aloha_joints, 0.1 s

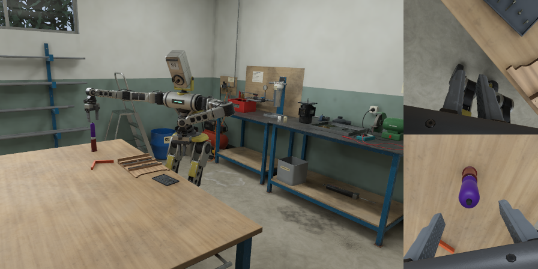R joints 91 74 -81 64 -94 99 69, 428 -571 253, 0 1 -100, -98 -19 0, 75. L joints 96 59 -112 115 -94 74 71, 390 250 133, 0 0 -100, 26 -97 0, 17. Torso joints 420. Base. Camera 1776 1284 708, -82 -52 -25, -55 84 3
[1.678, 1.027, -1.953, 2.008, -1.644, 1.285, 1.242, 0.15, 1.586, 1.287, -1.410, 1.114, -1.640, 1.732, 1.207, 0.69, 0.420, 0.000, 0.000, 0.000]

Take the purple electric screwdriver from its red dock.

[1.676, 1.027, -1.955, 2.006, -1.646, 1.283, 1.242, 0.15, 1.591, 1.276, -1.407, 1.076, -1.652, 1.729, 1.207, 0.66, 0.420, 0.000, 0.000, 0.000]
